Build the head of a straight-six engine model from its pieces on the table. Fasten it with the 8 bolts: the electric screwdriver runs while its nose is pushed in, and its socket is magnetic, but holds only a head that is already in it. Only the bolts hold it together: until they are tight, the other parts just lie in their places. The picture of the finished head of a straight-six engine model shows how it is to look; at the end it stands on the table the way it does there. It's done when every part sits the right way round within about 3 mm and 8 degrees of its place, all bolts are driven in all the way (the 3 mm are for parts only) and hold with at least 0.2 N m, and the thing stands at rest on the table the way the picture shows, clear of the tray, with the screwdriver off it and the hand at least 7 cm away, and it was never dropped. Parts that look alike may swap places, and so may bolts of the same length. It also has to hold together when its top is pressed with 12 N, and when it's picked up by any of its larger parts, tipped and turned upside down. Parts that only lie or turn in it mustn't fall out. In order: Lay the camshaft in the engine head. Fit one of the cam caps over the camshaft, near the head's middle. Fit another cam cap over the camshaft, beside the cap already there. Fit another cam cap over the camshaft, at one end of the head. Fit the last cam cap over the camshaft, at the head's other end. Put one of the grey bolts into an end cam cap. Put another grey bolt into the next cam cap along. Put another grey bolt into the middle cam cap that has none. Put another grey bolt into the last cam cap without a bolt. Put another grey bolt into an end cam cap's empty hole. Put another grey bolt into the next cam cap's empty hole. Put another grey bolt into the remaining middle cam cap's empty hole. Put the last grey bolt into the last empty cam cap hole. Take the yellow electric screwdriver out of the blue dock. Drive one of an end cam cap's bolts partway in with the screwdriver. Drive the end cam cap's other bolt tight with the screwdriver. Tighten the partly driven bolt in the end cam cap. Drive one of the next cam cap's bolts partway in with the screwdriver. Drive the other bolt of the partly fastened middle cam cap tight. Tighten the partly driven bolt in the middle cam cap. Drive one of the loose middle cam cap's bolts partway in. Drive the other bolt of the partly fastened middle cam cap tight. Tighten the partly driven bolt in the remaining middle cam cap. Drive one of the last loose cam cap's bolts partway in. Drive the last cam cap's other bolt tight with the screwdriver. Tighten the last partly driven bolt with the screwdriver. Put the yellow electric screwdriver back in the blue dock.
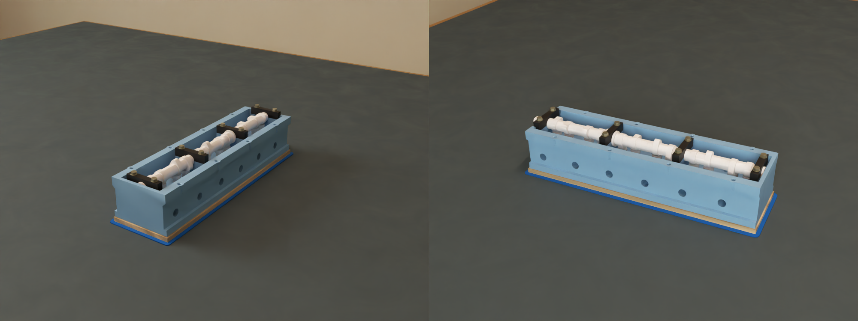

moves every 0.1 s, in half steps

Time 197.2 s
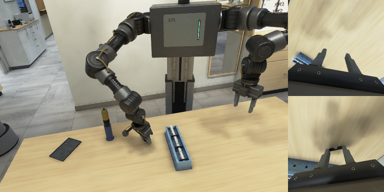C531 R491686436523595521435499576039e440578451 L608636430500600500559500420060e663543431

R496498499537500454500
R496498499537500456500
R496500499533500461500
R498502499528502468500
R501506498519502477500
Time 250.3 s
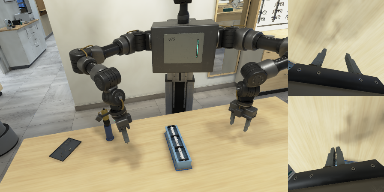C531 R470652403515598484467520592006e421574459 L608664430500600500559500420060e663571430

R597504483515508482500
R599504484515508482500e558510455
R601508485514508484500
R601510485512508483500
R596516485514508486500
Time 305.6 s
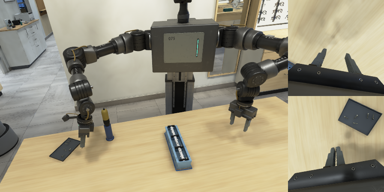C531 R415668415478596482469510595006e406578478 L608664430500600500559500420060e663571430

R604490499509504475500
R604490500509504475500
R605492503509504475500e520498473
R604492507509504475500
R604492507506504477500
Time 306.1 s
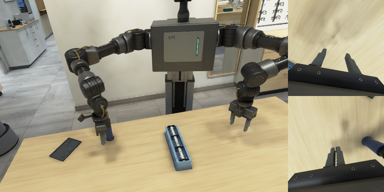C531 R439665415496599490475509596006e411578470 L608664430500600500559500420060e663571430

R600492510507504479500e519496475
R600488512507502479500e520486473
R602488512507502479500
R604492513507504479500
R603496515507504481500
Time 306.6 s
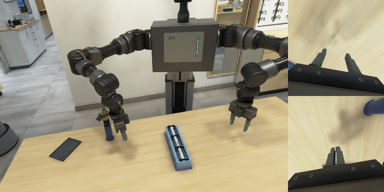C531 R466663418515599496479507598006e417578464 L608664430500600500559500420060e663571430

R600498516507502481500
R596498517509502482500e528512476
R596498517508502484500
R600498518505502485500
R603502521505502485500
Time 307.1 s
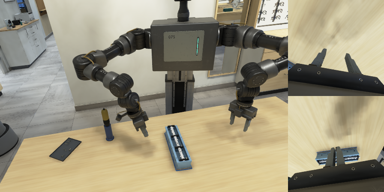C531 R494663423531595502483503599006e425583457 L608664430500600500559500420060e663571430

R602498523505502487500
R598500528504502489500
R593502531504502489500
R585506530504502489500
R576508525503502491500
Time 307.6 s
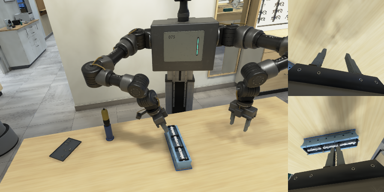C531 R520663430541591505485501599006e436590450 L608664430500600500559500420060e663571430

R561512519503500492500
R548516515502500494500
R532518511
R517518506501500498500
R504518501
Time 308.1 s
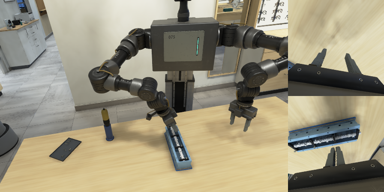C531 R531667434545589506486500599006e442596448 L608664430500600500559500420060e663571430

R500512500
R500506500
hold
hold
hold
R500500500
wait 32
R500502500498500499500
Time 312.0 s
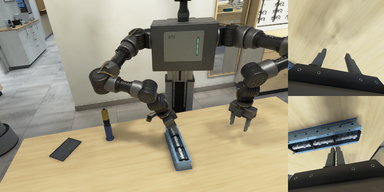C531 R531669434545589507486500599006e443597448 L608664430500600500559500420060e663571430

R500504500496500499500
R499508502494500498500
R499510502494500500500
R499510502494500500500
R500508500494500500500
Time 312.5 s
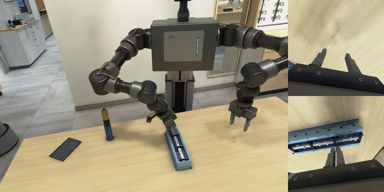C531 R531671434546589502485505599006e442599450 L608664430500600500559500420060e663571430

R500508500
R501508498498500499500
R500506500
R500506500
R500506500
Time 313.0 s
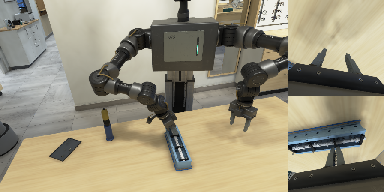C531 R531673434546589501485507599006e441601450 L608664430500600500559500420060e663571430

R500508500
R500500500500500500500
hold
hold
hold
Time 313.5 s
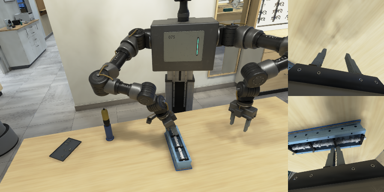C531 R531673434546589501485507599006e441601450 L608664430500600500559500420060e663571430

hold
hold
hold
hold
hold
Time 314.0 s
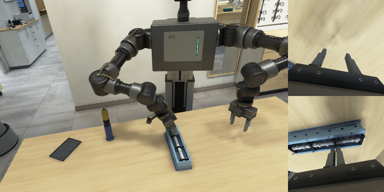C531 R531673434546589501485507599006e441601450 L608664430500600500559500420060e663571430

hold
hold
R499502502
hold
hold
R502502501
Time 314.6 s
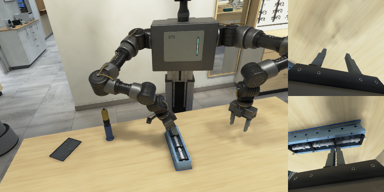C531 R531673434546589501485507599006e441601451 L608664430500600500559500420060e663571430

hold
hold
hold
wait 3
R499502502
hold
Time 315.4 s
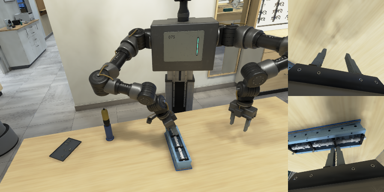C531 R531673434546589501485507599006e441601450 L608664430500600500559500420060e663571430

hold
R498502499
hold
hold
R500502500
R502502501
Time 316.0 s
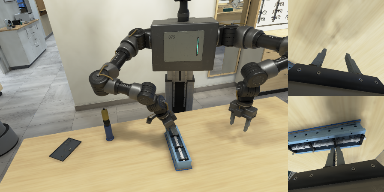C531 R531673434546589501485507599006e441601451 L608664430500600500559500420060e663571430

hold
hold
hold
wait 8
R499504502
hold
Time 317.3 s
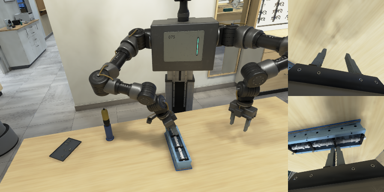C531 R531673434547589501485507599006e441601450 L608664430500600500559500420060e663571430

R497502501
hold
R498502499
R499502497
hold
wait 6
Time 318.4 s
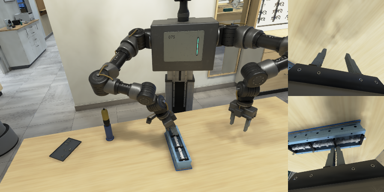C531 R531673434546589501485507599006e441601451 L608664430500600500559500420060e663571430

hold
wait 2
R503502499
R504502499
R504502501
R501502503
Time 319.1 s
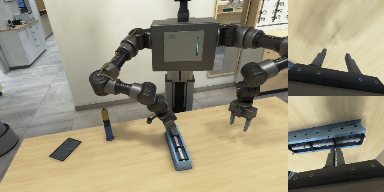C531 R532673434546589501485507599006e441601450 L608664430500600500559500420060e663571430

R499504504
hold
hold
hold
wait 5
R499502502
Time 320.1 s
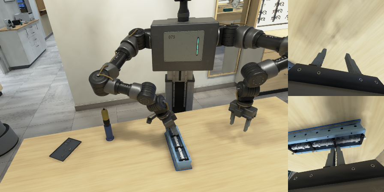C531 R532673434547588501486507599006e441601451 L608664430500600500559500420060e663571430

hold
R499500502
R499496502
R500494500
R501492498
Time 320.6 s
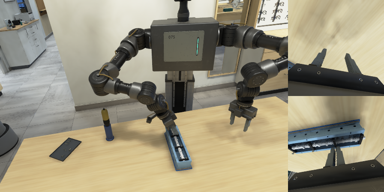C531 R531672434546589501485507599006e441601450 L608664430500600500559500420060e663571430

R501492498
R501492498
R500494500
hold
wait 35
R500502500
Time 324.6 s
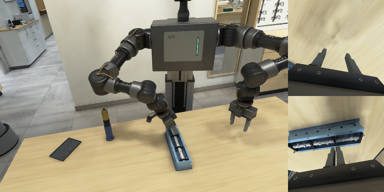C531 R531671434546589501485507599006e441600450 L608664430500600500559500420060e663571430

R499506502
R499508502
R499508502
R500506500
R500506500
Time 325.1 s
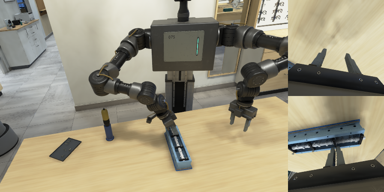C531 R531672434546589501485507599006e441601451 L608664430500600500559500420060e663571430

hold
R498504499
R498506499499502502500
R499510497
R500500500500500500500
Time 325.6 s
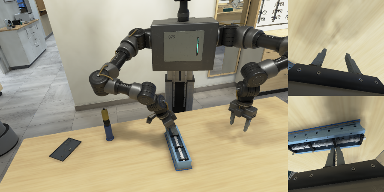C531 R531673434546589500486507599006e441601451 L608664430500600500559500420060e663571430

hold
R500500500
hold
hold
hold
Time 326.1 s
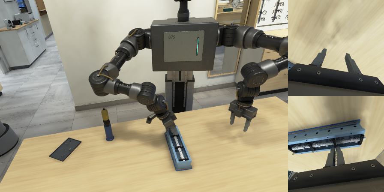C531 R531673434547589501486507599006e441601451 L608664430500600500559500420060e663571430

hold
hold
hold
R500500500499500502500
R500502500
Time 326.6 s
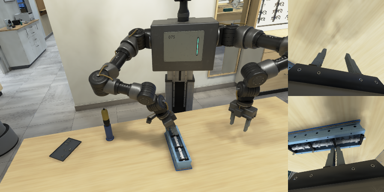C531 R531673434546589500486507599006e441601451 L608664430500600500559500420060e663571430

hold
R498504499
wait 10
R500504500
hold
hold
R502504501
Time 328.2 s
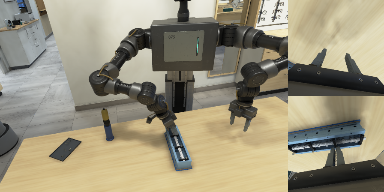C531 R531673434546589500486507599006e441601451 L608664430500600500559500420060e663571430

hold
hold
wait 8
R497504501
hold
R496504499
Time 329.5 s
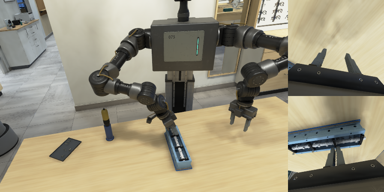C531 R531673434546589500486507599006e441601451 L608664430500600500559500420060e663571430

hold
hold
R499504497
R501504498
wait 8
R502502501
